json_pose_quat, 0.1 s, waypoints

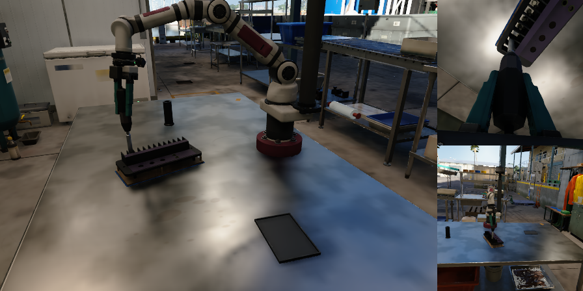R 545 8 207, 14 14 -98, -69 72 0, 33. Camera 518 965 480, -25 -88 -40, -96 29 -2
{"arm": {"position": [0.545, 0.008, 0.207], "rotation": [0.091, -0.372, 0.923, 0.036], "gripper": 0.033}}

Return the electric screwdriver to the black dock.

{"arm": {"position": [0.544, 0.008, 0.241], "rotation": [0.090, -0.397, 0.913, 0.039], "gripper": 0.000}}
